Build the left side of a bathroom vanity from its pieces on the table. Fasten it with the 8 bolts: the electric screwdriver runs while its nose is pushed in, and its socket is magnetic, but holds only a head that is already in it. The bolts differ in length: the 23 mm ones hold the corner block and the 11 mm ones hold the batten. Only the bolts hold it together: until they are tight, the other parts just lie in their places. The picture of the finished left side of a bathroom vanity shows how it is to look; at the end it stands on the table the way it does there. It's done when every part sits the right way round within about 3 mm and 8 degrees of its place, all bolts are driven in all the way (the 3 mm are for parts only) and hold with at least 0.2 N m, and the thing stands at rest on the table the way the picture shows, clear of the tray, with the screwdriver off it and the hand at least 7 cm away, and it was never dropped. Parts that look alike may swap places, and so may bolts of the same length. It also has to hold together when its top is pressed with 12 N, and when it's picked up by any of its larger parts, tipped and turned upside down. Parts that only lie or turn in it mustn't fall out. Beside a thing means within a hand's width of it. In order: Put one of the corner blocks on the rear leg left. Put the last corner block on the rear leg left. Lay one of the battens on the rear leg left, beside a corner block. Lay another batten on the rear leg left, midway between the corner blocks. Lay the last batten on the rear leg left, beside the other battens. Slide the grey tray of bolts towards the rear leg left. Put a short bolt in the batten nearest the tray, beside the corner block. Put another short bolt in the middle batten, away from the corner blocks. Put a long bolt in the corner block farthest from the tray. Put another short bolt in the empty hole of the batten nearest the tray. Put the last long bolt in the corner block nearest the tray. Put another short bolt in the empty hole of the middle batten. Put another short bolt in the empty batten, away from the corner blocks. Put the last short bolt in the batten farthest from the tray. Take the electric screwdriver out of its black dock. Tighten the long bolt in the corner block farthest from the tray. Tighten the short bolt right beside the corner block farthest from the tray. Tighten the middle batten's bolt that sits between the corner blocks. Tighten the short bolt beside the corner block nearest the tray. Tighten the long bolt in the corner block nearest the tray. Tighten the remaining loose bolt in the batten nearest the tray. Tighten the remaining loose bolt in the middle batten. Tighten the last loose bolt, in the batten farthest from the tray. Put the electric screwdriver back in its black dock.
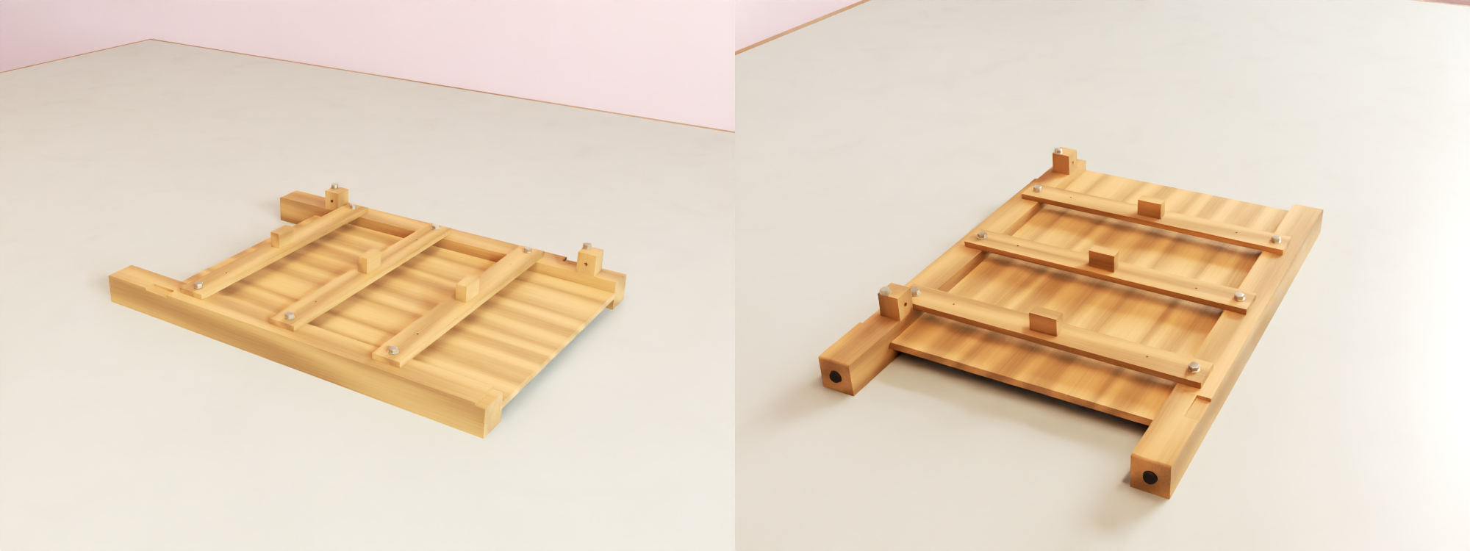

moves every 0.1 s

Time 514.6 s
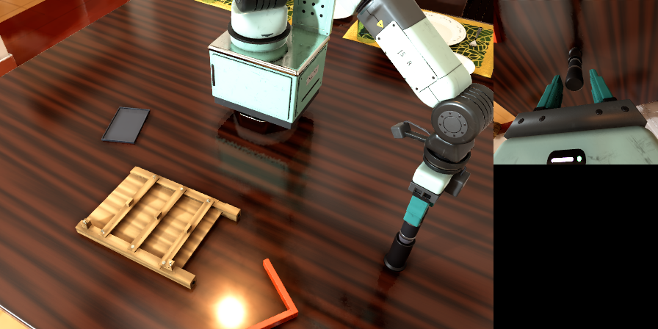C545 R579660378499600499567501575052e532564434

R499522500
R499513500
R500508500
R499505500
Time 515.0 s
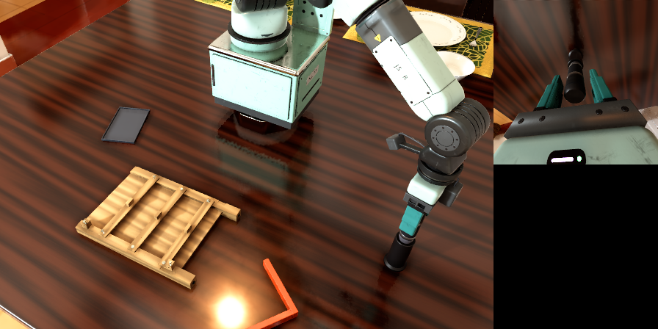C545 R578666378500600499567501575052e532567432

hold
R500500499
hold
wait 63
R500501501
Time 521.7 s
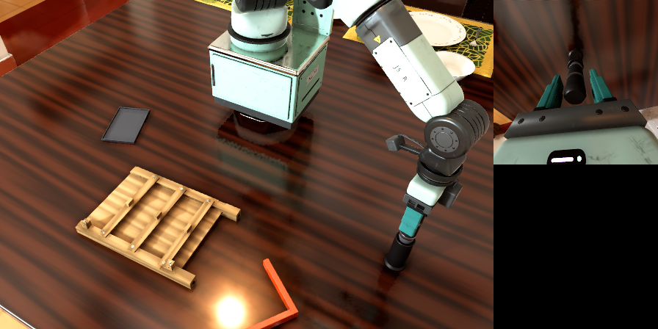C545 R578666378500600499567501575052e532568432

R499502501
R499503500
R499504500
R500504500
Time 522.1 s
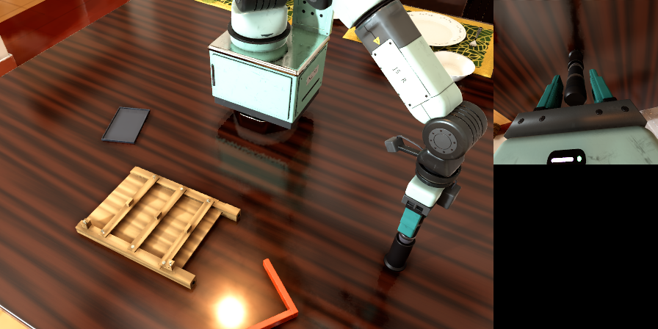C545 R578667378500600499567501575052e532568432

R500503500
R500502500
hold
R500501500500500500460
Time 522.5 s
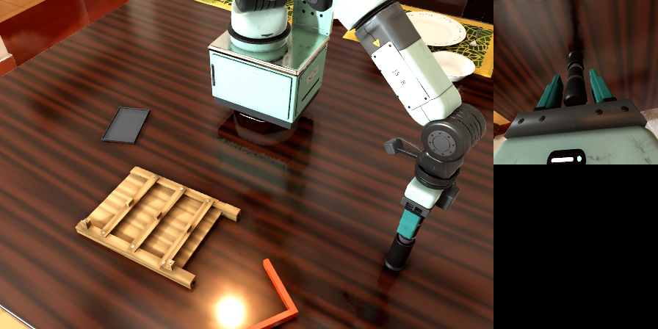C545 R578668378500600499566501575052e532568432

R500500500500500500460
R500500500500500500460
R500500500500500500460
R500500500500500500466
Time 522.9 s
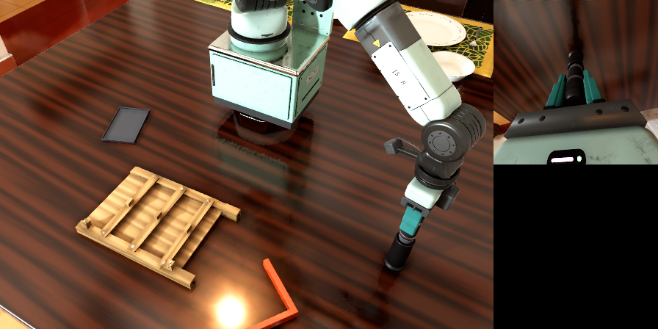C545 R578668378500600499566501575031e532568432

hold
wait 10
Re507498504
hold
hold
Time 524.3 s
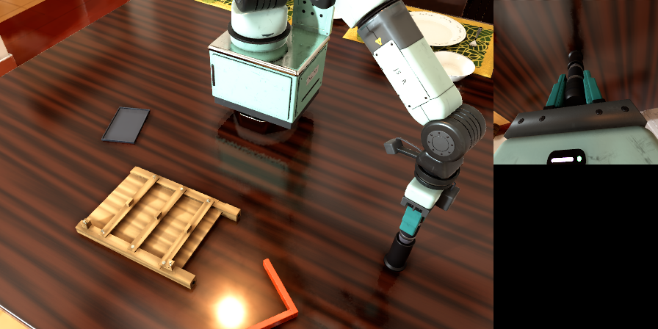C545 R578668378500600499566501575031e533568433

hold
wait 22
R500498500
R500492500
R500481500
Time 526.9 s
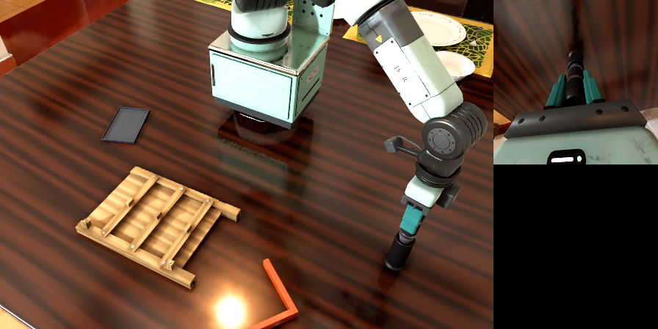C545 R578666378500600499567501575031e533567433

R500466500
R500456500
R500449500
R492451500
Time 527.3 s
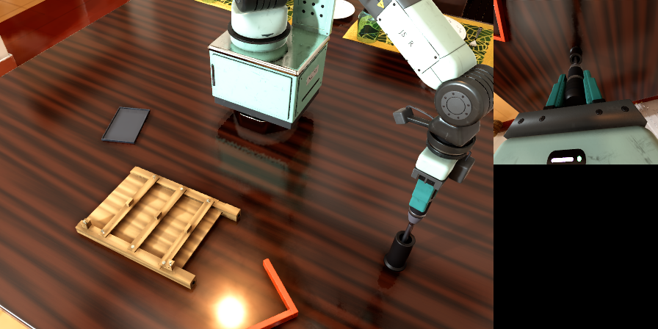C545 R578648378500600499566501575031e531559437

R473461498
R454477497
R446491496
R446499497
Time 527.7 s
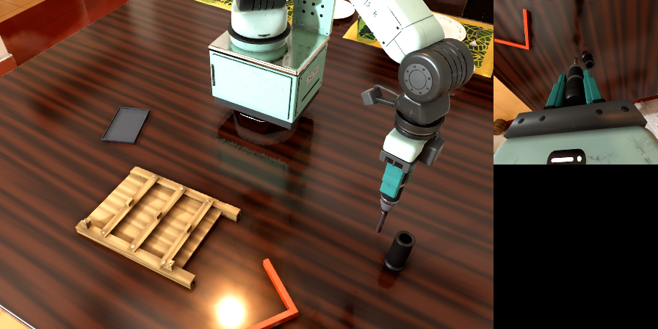C545 R559640377500600499566501575031e521550441

R444502497
R444503496
R444504496
R443504496
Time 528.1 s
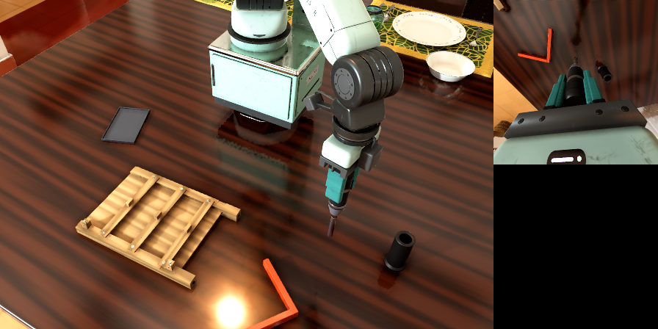C545 R539641376500600499567501575031e508546442

R443504497
R444504497
R443504496
R446504496501500500500
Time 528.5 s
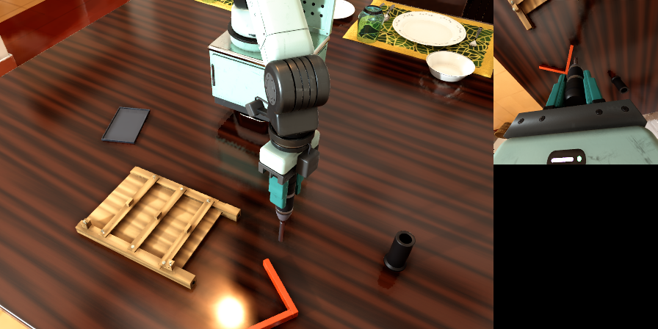C545 R512643374500600499566501575031e496545444

R444504497
R444504497
R442504496
R444504496
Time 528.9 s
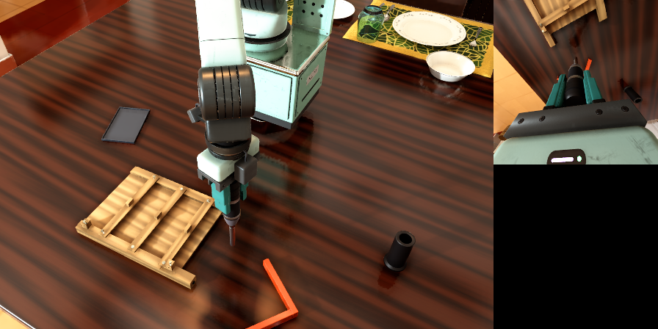C545 R491645373500600500567500575031e485548444

R445505497
R445507497
R447511497
R455514497
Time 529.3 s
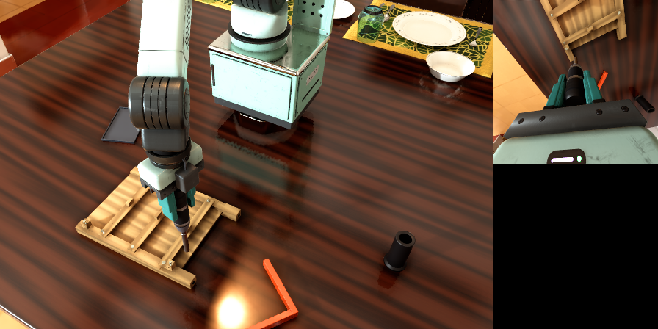C545 R468649372500600500566500575031e474553444

R469516498
R482515499
R492511499
R497507499
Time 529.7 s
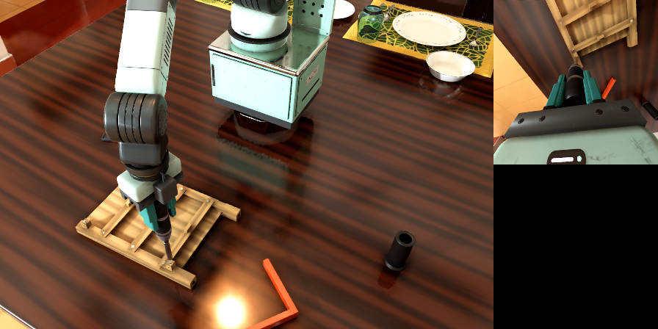C545 R459655371500600500566500575031e469558442

R500505500
R500503500
hold
hold
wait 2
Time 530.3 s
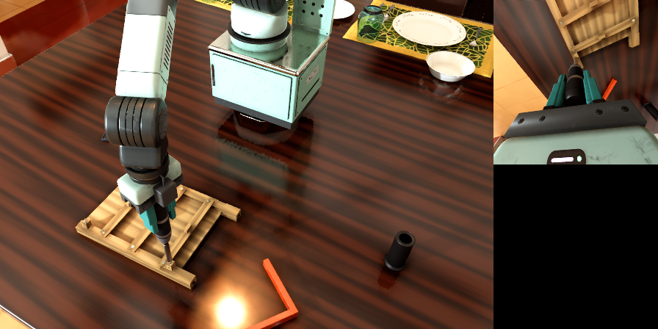C545 R459657371500600500567500575031e469559442

Re506498499
hold
R501499500
hold
hold
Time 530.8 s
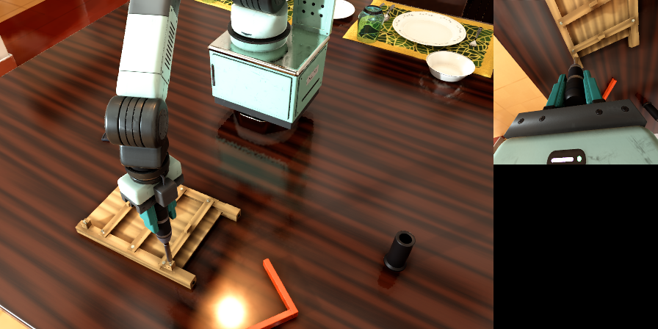C545 R459657371500600500567500575031e471558441

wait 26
R500500500
R500502499
R500503499
R500502499
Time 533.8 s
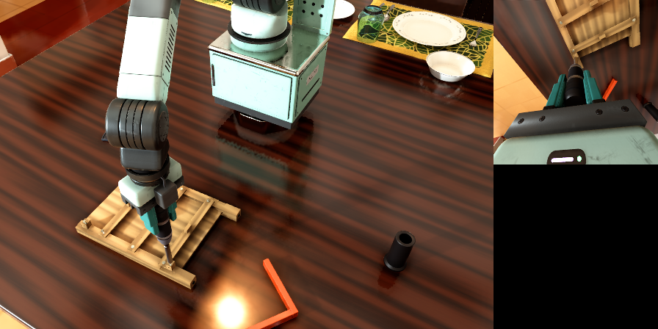C545 R459657371500600500567500575031e470559441

R500502500
R500502500
R500502500
R500502500
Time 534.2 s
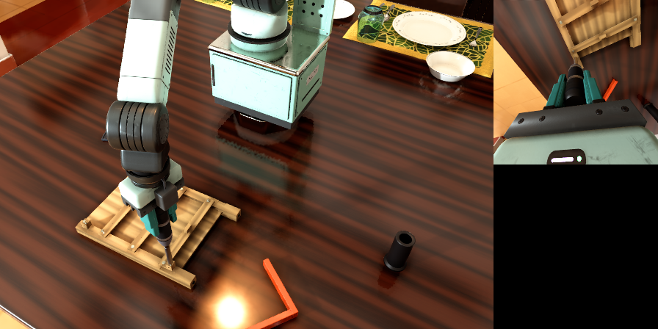C545 R459659370500600500567500575031e470560441

R500501500
R500502501
hold
hold
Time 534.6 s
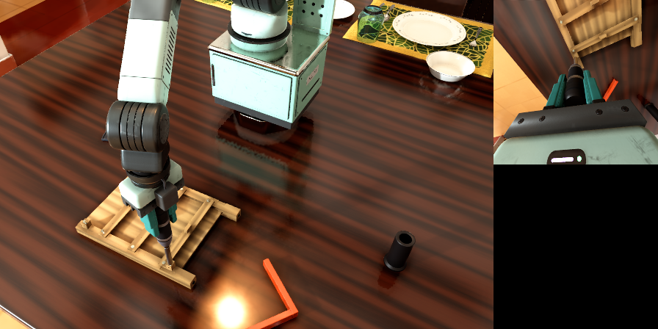C545 R459659370500600499567501575031e470560441

hold
R500501500
hold
hold
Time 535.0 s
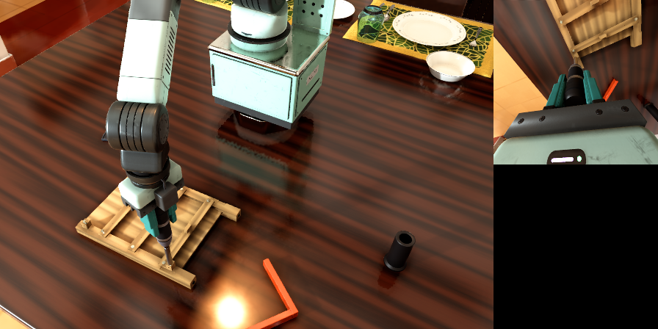C545 R459659370500600500567500575031e470560441

hold
hold
hold
hold
